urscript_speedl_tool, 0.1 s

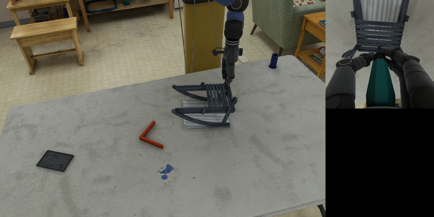R 259 806 1109, -1 100 0, 4 0 100, 18, tips 0 -24 176, 15 16 177, -15 18 177. Base. Camera 1038, -5 66 75, 100 7 0

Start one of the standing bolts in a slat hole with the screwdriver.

speedl(in_tool([0.005, -0.006, -0.025, 0.00, 0.00, 0.00]), a=5)
rq_move(249)
set_thumb([0.000, 0.000, 0.000])
set_index([0.000, 0.000, 0.000])
set_middle([0.000, 0.000, 0.000])
set_base([0.000, 0.000, 0.00])
